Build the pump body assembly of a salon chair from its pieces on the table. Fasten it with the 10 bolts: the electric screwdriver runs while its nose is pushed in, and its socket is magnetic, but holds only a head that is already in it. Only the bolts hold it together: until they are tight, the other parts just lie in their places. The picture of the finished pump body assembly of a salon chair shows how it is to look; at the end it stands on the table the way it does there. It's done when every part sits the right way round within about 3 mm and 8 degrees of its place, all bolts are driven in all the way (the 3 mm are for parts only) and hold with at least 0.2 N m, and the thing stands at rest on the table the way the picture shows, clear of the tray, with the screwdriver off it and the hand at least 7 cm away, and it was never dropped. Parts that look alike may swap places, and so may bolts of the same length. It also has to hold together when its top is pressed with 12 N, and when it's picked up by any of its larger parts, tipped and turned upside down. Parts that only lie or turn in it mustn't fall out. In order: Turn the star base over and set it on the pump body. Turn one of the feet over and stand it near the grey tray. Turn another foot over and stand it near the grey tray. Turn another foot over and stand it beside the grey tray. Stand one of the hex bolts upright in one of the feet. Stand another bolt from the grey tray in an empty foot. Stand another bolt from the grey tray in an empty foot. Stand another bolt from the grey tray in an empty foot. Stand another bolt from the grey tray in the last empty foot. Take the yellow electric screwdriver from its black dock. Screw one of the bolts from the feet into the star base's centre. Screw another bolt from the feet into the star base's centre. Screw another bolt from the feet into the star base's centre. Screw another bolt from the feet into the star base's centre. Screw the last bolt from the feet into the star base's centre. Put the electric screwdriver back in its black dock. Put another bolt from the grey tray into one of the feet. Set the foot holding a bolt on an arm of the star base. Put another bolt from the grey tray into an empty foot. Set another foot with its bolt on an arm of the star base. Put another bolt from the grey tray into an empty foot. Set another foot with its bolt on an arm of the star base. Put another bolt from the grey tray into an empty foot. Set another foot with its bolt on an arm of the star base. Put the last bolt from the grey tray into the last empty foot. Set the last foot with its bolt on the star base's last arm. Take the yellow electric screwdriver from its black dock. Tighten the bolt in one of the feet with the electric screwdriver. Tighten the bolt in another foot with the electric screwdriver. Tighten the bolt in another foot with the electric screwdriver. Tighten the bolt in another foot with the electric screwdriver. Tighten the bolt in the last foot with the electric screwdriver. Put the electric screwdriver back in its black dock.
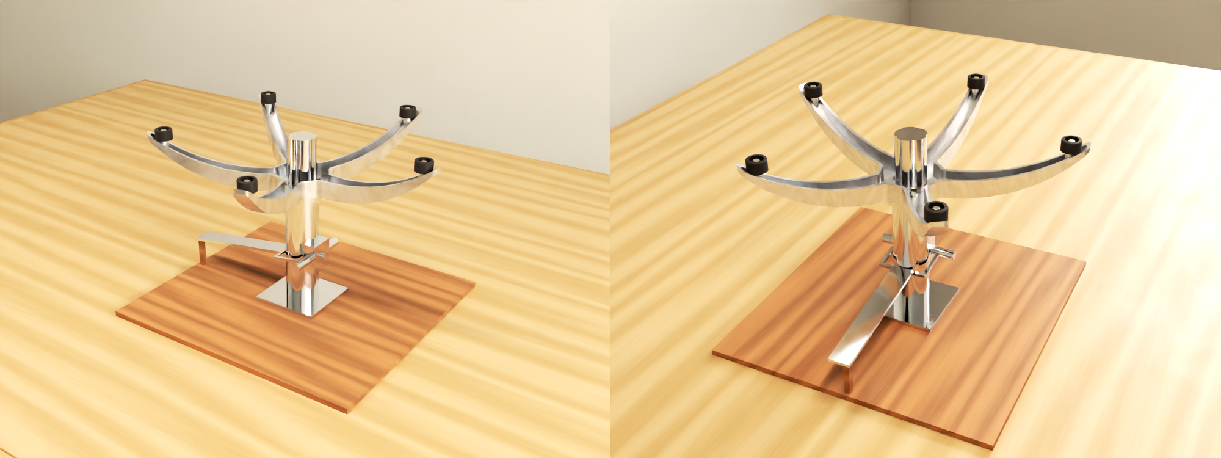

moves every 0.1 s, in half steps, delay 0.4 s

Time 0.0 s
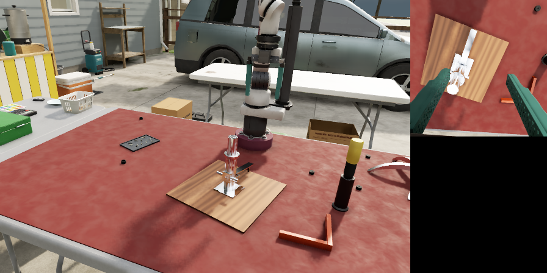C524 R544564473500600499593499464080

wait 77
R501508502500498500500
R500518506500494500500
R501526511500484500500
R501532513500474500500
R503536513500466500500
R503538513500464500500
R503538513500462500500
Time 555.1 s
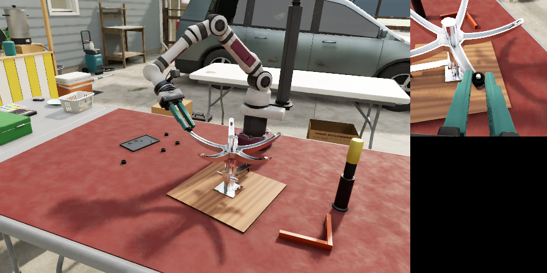C524 R491590470553559439424500435017

hold
hold
hold
hold
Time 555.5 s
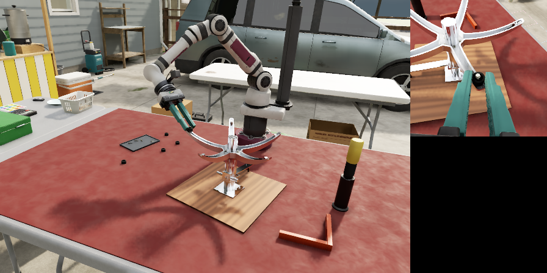C524 R491591470553559439424500435017

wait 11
R500498500
hold
R502496500
hold
R502500500
hold
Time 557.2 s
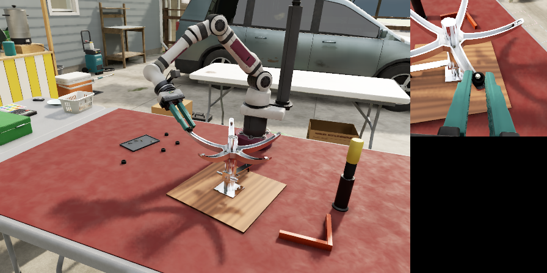C524 R491591470553558439424500435017

R498502500
hold
R498502500
hold
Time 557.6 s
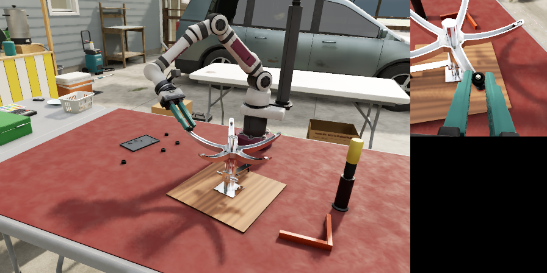C524 R491590470553559439424500435017

R500502500
hold
hold
hold
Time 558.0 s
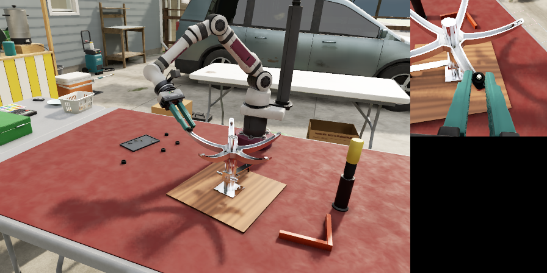C524 R491591470553559439424500435017

hold
hold
hold
hold
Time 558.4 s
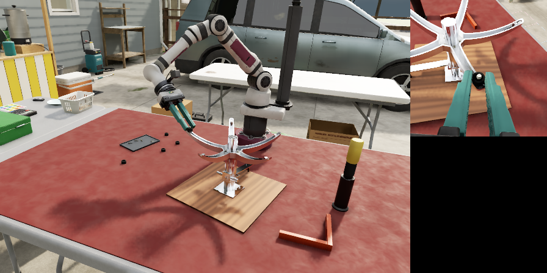C524 R491591470553558439424500435017

hold
hold
hold
hold
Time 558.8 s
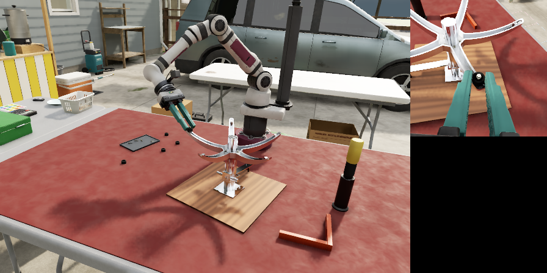C524 R491591470553558439424500435017

hold
hold
hold
hold
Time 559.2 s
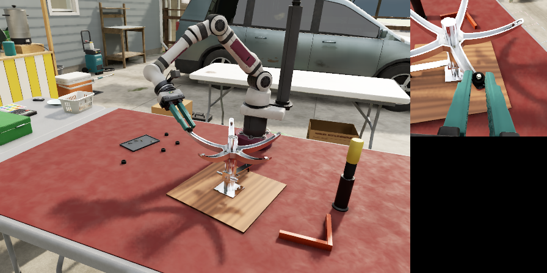C524 R491591470553558439424500435017

hold
hold
hold
hold
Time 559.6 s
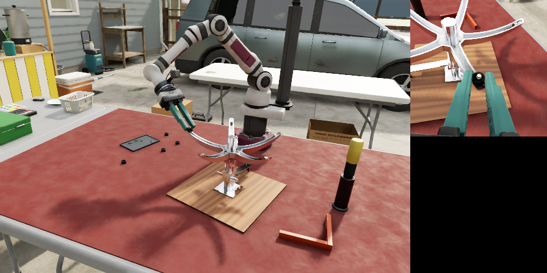C524 R491591470553558439424500435017

hold
hold
hold
hold
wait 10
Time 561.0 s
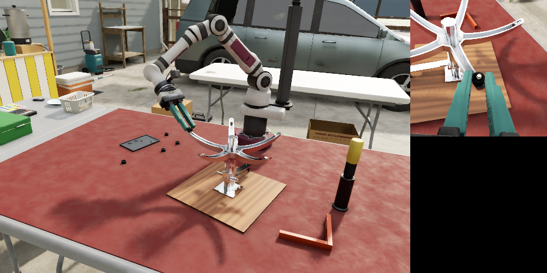C524 R491591470553558439424500435017

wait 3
R500502500500500500514
R500502500500500500507
hold
hold
R500498500
R500494500
R500488500
R500480500
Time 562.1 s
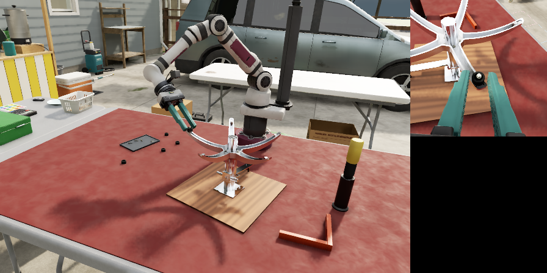C524 R491591470553558438424500435025

R497478503
R494478509
R487484517502502499500
R479496528502506499500
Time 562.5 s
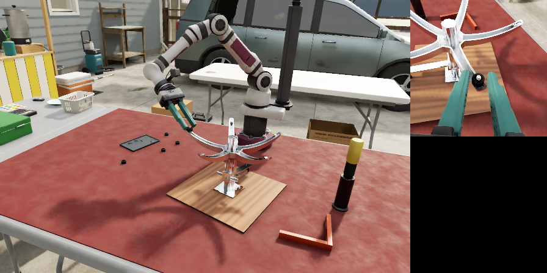C524 R491589470553559439424500435024

R469512540507512498486
R463524548512518495500
R460528552517526492500
R463528546519530490500
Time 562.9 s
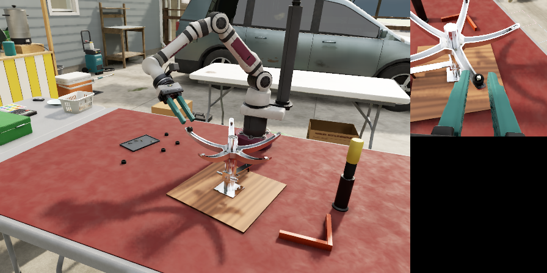C524 R489586471553559439424501435024

R467526541521532491500
R470524538523532491500
R472522538523532491500
R472522536521532491500
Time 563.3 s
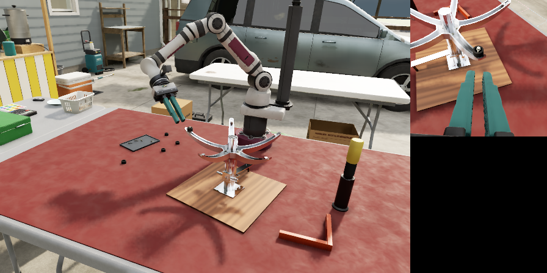C524 R481590482546562436415510448010

R472522536520532493500
R472522536522532493500
R472522536523534491500
R470522536521534491500
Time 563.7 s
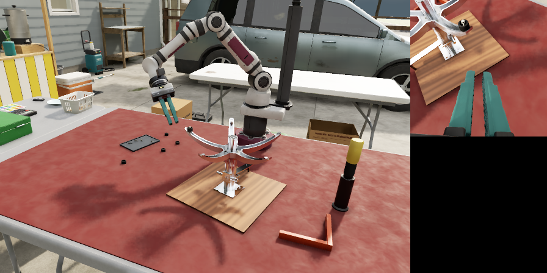C524 R476594489537568437408521468010

R470522538521532491500
R472522538523532491500
R472522536523532491500
R470522536520532493500
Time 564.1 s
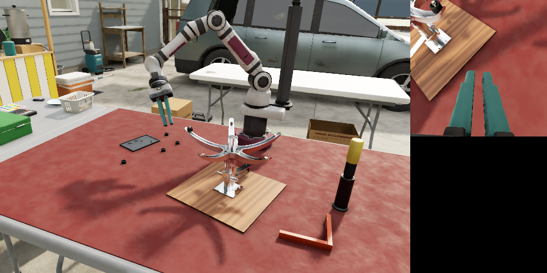C524 R470599497526576440405531498010

R470522536520532493500
R472522536521534491500
R472522538523534491500
R472522538523532491500
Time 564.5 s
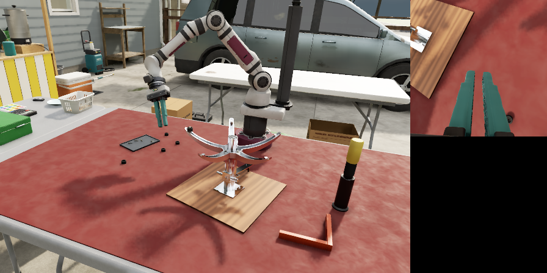C524 R465603503520582446409535521010

R470520538521532491500
R470520536520534493500
R470522538520534493500
R472522536523532491500
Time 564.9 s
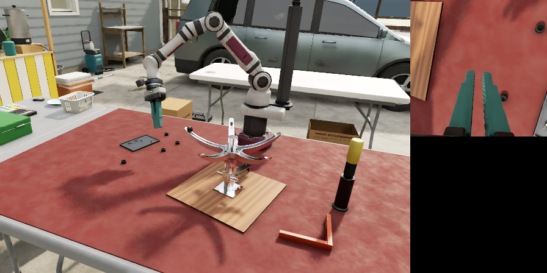C524 R458608512513589456421536550010

R472520538523532491500
R472520536521532491500
R470520538521532491500
R470522536522532493500
